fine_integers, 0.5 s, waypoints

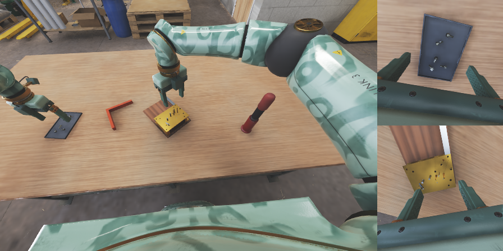R 544 21 138, -1 -1 -100, 61 -80 0, 70. L 552 557 57, -1 0 -100, -16 -99 0, 110. Base. Camera 175 -6 508, 54 -5 -84, -9 -100 0
54420,2150,13828,29739,10046,-193,7001,55249,55663,5667,31308,-2481,-205,11000,0,0,0

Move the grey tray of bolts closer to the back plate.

54414,2144,13838,29729,10048,-193,7001,55246,55523,1365,31305,-2419,-114,11000,26,-4,0
